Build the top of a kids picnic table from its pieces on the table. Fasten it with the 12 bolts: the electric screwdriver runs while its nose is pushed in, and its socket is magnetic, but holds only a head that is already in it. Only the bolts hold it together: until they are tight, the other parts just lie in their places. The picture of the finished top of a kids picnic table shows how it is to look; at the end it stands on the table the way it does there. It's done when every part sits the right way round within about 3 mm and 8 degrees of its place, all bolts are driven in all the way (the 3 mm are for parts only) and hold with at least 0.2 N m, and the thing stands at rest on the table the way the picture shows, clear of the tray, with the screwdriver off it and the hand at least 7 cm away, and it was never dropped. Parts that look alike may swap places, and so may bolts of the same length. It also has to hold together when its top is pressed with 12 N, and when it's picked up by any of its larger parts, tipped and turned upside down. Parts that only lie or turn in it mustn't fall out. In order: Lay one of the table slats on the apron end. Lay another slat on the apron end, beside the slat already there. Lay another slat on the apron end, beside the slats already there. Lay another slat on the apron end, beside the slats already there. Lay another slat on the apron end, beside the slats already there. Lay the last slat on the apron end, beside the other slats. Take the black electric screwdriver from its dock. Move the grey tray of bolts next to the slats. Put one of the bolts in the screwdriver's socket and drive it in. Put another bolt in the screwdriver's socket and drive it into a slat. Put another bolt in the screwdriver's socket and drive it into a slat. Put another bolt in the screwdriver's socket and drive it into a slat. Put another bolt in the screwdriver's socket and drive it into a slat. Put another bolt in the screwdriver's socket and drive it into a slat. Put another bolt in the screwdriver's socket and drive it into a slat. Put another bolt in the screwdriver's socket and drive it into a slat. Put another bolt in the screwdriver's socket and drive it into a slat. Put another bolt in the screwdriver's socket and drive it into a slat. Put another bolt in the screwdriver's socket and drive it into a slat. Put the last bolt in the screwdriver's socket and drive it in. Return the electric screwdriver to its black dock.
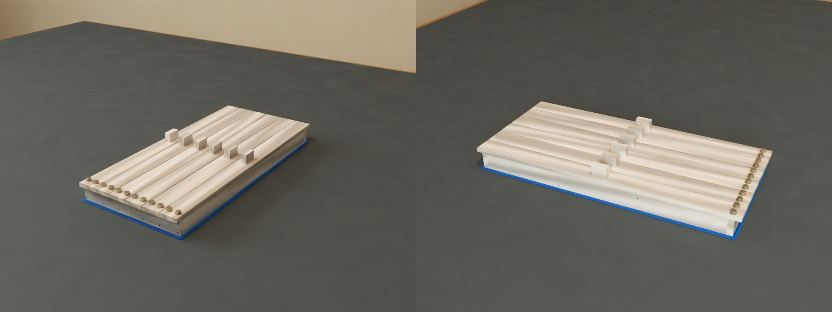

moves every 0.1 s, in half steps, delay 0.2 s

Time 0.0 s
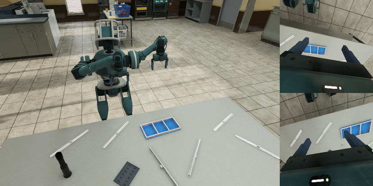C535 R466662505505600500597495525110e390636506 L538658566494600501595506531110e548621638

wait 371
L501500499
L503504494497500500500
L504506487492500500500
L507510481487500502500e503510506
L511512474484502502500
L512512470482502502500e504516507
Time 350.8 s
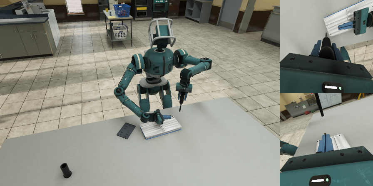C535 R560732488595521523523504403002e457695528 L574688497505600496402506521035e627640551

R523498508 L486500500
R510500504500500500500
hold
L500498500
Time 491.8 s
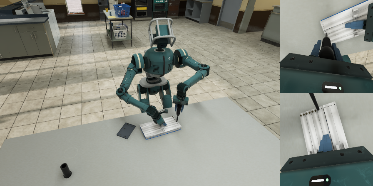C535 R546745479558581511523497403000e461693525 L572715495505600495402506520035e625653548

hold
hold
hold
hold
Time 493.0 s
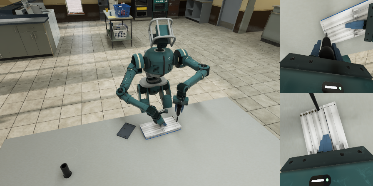C535 R546745479558581511523497403000e461693525 L572716495505600495402506520035e626653548

hold
hold
hold
hold
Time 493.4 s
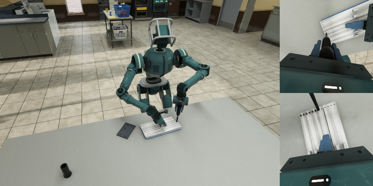C535 R546745479558581511523497403000e461693525 L572716495505600495402506520035e626653548

hold
hold
hold
hold
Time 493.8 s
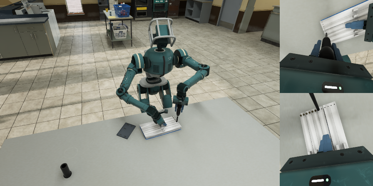C535 R546745479558581511523497403000e461693525 L572716495505600495402506520035e626653548

hold
hold
hold
hold
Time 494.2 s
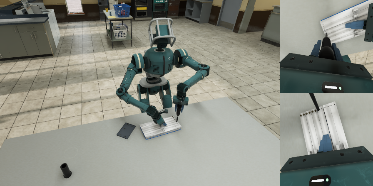C535 R546745479558581511523497403000e461693525 L572716495505600495402506520035e626653548

L500506500
L500502500
L500496500
L500488500
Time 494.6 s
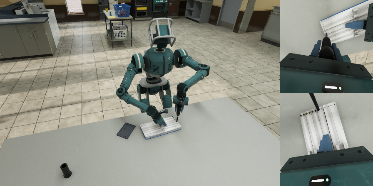C535 R546745479558581511523497403000e461693525 L572716495505600495402506520035e625653548

R499508501 L501480499
R499502501 L501464499
R499492501 L500458500
R496480502501502501500 L504452501
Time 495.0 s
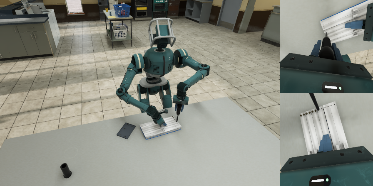C535 R546745479557581511523497403000e461693525 L572713495505600496402506521035e625652549

R493468499503508503514 L511446505
R483470498512520508509 L517438508
R472480498520534514500 L520432511
R456492497532552519500 L520436511
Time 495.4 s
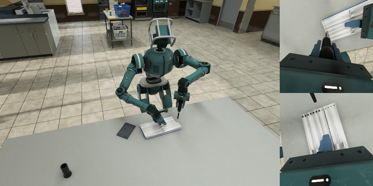C535 R545741479557582511521498402000e460691525 L573704495505600496402506521035e626647549

R445500497539568523500 L517446508
R438504496542576526500 L511460505
R435506496540578527500 L507474504
R436506495538580527500 L503488503
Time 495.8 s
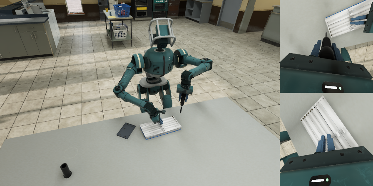C535 R534739480549586509484519403008e454688525 L577691497505600496402506521035e630641552

R436506497535582525500
R436506497533584523500
R435508496532584525500
R436508495530584523500
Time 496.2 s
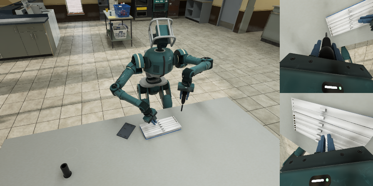C535 R519740484538592508430534437008e447684528 L578688498505600496402506521035e630639553

R435506496528586523500
R433506498526586522500
R436504497523586522500
R438506496520588522500
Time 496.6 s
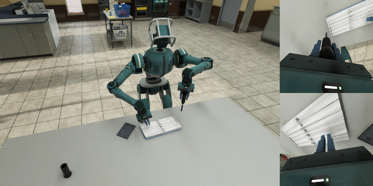C535 R506740487527596509404527498008e441682531 L578688498505600496402506521035e630639553

R436506495519590521500
R435506496516590518500
R433504495513590518500 L500498500
R435502496510590518500
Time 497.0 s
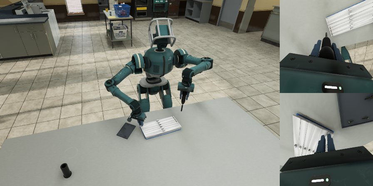C535 R496739489518598510420509560008e437679534 L578688498505600496402506521035e630639553

R435502496509590520500
R436504497506592517500
R435506496505590515500
R442504497502582513500
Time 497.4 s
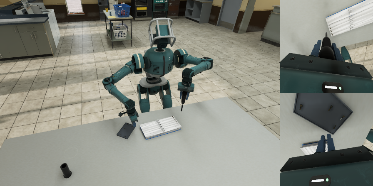C535 R487739487511599508474495596008e432677538 L578688498505600496402506521035e630639553

R450502497500572511500e488486510
R466502498500552508500
R477502498500532506500
R489502500500516503500
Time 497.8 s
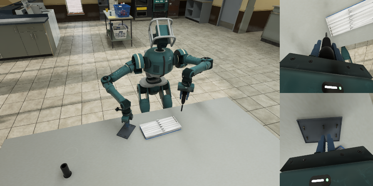C535 R478741484505600505534494594008e428675541 L578688498505600496402506521035e630639553

hold
R500500500
hold
hold
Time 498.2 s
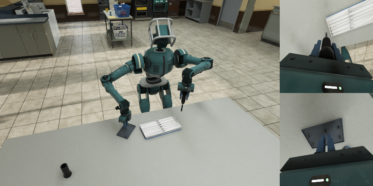C535 R475741483503600504548495588008e428674542 L578688498505600496402506521035e630639553

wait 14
R500506500
R499514501
R499524501500502500500
R499530501
R501528501
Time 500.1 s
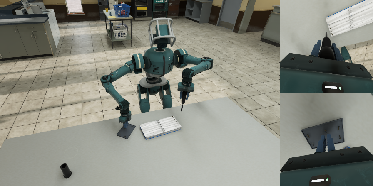C535 R476742483503600504548495588008e428674542 L578688498505600496402506521035e630639553

R500520500
R500514500
R499510501
hold
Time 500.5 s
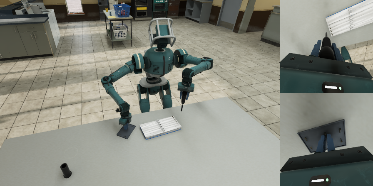C535 R476748483503600504548495587008e429676542 L578688498505600496402506521035e630639553

R500502500
R500502500500500500492
hold
hold
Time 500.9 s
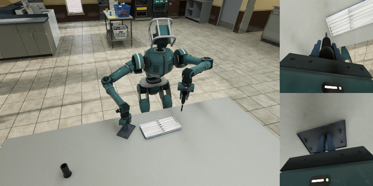C535 R476749483503600504548495587008e429677542 L578688498505600496402506521035e630639553

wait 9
R500500500
R500496500
R500486500
R500474500
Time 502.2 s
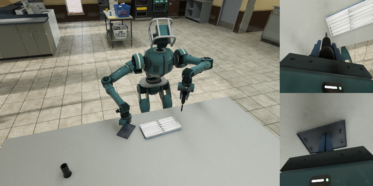C535 R476749483503600504548495587002e429677542 L578688498505600496402506521035e630639553

R507470501500490497500
R520470502501476493500
R538476506501456484500
R554482507501438476500
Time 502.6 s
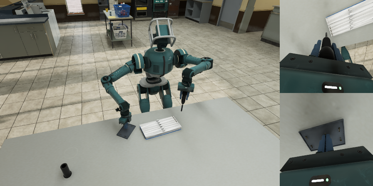C535 R476745483504600504546495589002e428675542 L578688498505600496402506521035e630639553

R565488510498424470500
R572490511495418468500
R575490511489414465500
R575490511483414462500
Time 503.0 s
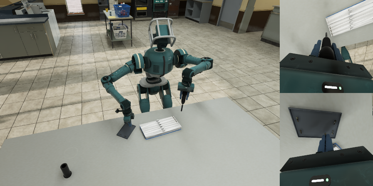C535 R485740487516598508505491599002e429676541 L578688498505600496402506521035e630639553

R574490512479416461500
R575490511475418460500
R574488509469422457500
R574488509465424456500
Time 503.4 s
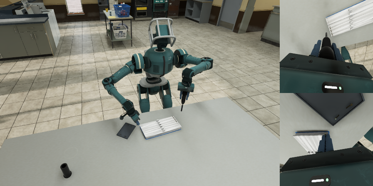C535 R496738491535593515445508583002e432679539 L578688498505600496402506521035e630639553

R572488511461426457500
R575488511456428456500
R574486509453432453500
R572488511449436452500
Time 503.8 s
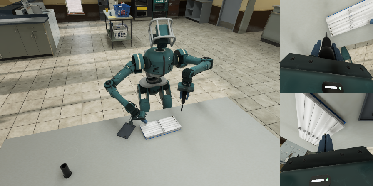C535 R508737493553583518418545536002e436684538 L578688498505600496402506521035e630639553

R572486511445440451500
R572486511442444451500
R571486509438448449500
R571486509436454448500
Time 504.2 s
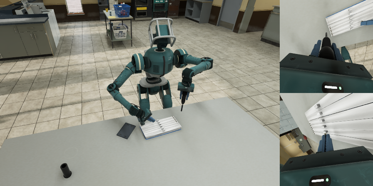C535 R522738492570568520436573477002e442692537 L578688498505600496402506521035e630639553

R571486509434458448500
R571484509431462448500
R570484508429468447500 L494498500
R570484511429472447500 L489500500
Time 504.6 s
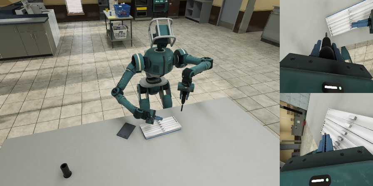C535 R539737490585548521480567428002e450702537 L578688498505600496402506521035e630639553

R568486512435478452500 L479502499
R567488511445484459500 L470502497
R560492510461490471500 L467502497
R550496511477496484500 L467502497
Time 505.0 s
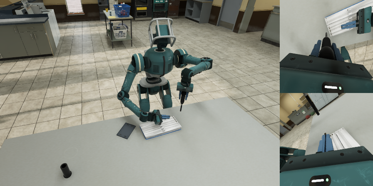C535 R557733488594525522516524404002e462711539 L576688498505600496402506521035e629639552

R537498510 L476502496
R523500508496500499500 L484500499
R511500503 L493500499
R504500501
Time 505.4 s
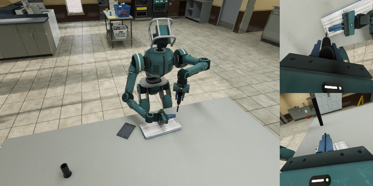C535 R568731490596515523523502403002e471715540 L570689497505600496402506521035e623640550

L500498500
hold
hold
hold
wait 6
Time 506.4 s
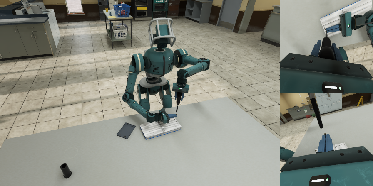C535 R570731490596515523523501403002e471715540 L569689497505600496402506521035e623640549

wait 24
L499504499
L498508496
L500514494
L501518493
L500518494
R500498500 L500514497
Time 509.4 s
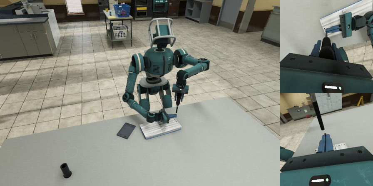C535 R570731490596515523523501403002e471715540 L569691496505600496402506521035e622641549

L500512500
L500512503
L500516503
L500516503
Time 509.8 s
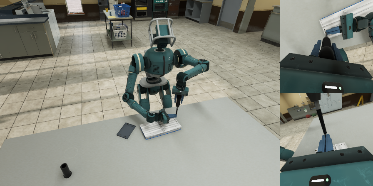C535 R570731490596516523523501403002e471715540 L569694495505600496402506521035e622642549

L500514503
L500512503
L501508501
L500502500
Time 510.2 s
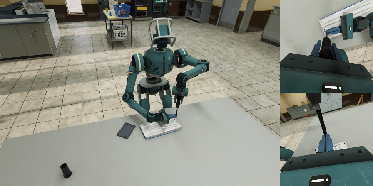C535 R570732490596517522523501403002e471715540 L569696496505600495402506521035e623643549

L500496500
L500496500
L500498500
hold
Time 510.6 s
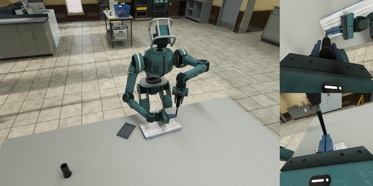C535 R570731490596516523523501403002e471715539 L569695495505600496402506521035e622643549

hold
hold
hold
hold
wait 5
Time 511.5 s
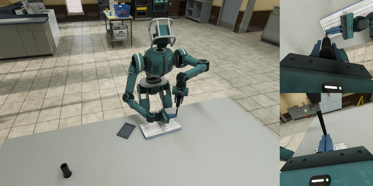C535 R570731490596516523523501403002e471715539 L569695495505600496402506521035e622643549

hold
L500500500
L500494500
L499486501
L499478504
L502474507
L503478508
L502484507
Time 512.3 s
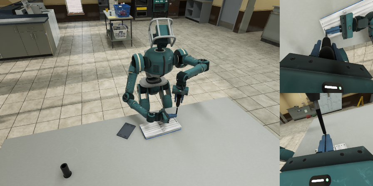C535 R570730490596515523523501403002e471715539 L569692496505600496402506521035e622642549

hold
hold
R500502500
hold
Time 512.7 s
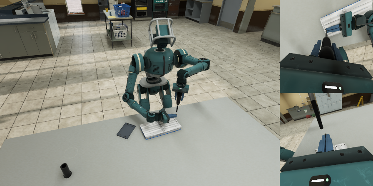C535 R570731490596515523523501403002e471715540 L569689497505600496402506521035e623640549

hold
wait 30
R500500500501500499500
R500496500503500494500 L500492500
R501494501504500490500 L500486500
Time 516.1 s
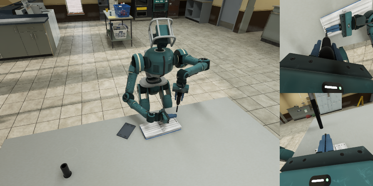C535 R570731490596515523523501403002e471715540 L569689497505600496402506521035e623640549

R501490501505500483500 L500484500
R501488501507500479500 L500486500
R501490501505500480500 L501490501
R501492501504500487500
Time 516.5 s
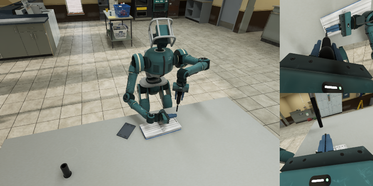C535 R571730490597508523523502403002e473716541 L569687497505600496402506521035e623639550

R501496501
hold
R500500500499500499500
hold
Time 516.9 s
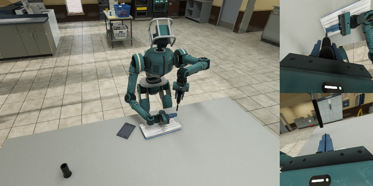C535 R571728490597497523523503403002e476718542 L569686497505600496402506521035e623639550

R500500500500500500500
hold
hold
hold
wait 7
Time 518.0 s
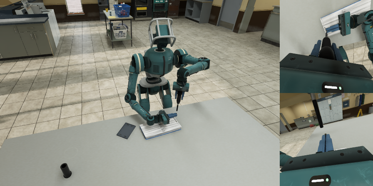C535 R571728490597497523523503403002e476718542 L569686497505600496402506521035e623639550

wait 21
L499504499
L498510496
L498516493
L500518492
L500516494
L499514499
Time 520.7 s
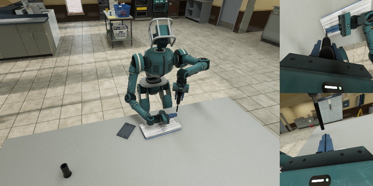C535 R571728490597497523523503403002e476718542 L569689496505600496402506521035e622640549

L499512501
L500512503
L501512501
L501514501
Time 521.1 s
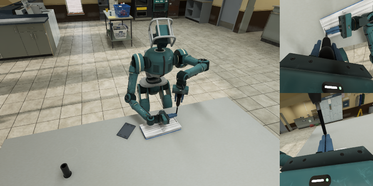C535 R571729490597497523523503403002e476718542 L569692496505600496402506521035e622641549

L500514503
hold
L501504501
L501498501
